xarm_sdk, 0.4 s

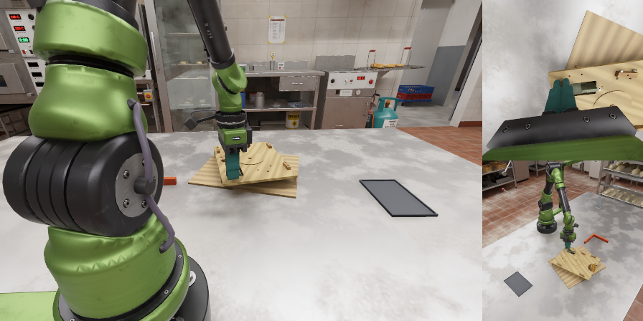R 315 -113 50, 0 0 -100, 98 21 1, 5. Camera -174 -122 314, 90 -2 -43, -3 -100 -1
arm.set_servo_cartesian([315.4, -113.4, 50.0, 179.7, -0.2, 102.4])
arm.set_gripper_position(43)

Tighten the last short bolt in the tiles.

arm.set_servo_cartesian([315.4, -113.4, 50.0, 179.9, 0.0, 102.7])
arm.set_gripper_position(116)
